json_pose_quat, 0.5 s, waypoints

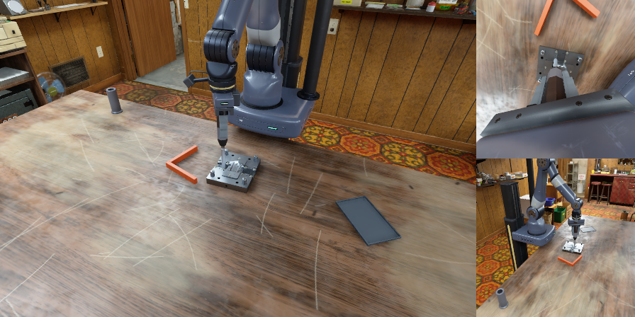R 394 4 922, 1 0 -100, -84 -54 -1, 29. Base. Camera 984 309 1318, -73 -32 -60, -41 91 2
{"arm": {"position": [0.394, 0.004, 0.922], "rotation": [0.002, -0.877, 0.480, -0.002], "gripper": 0.029}, "base": [0.000, 0.000, 0.000]}

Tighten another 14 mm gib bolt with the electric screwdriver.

{"arm": {"position": [0.393, 0.006, 0.914], "rotation": [-0.005, -0.877, 0.481, -0.006], "gripper": 0.000}, "base": [0.000, -0.001, 0.000]}
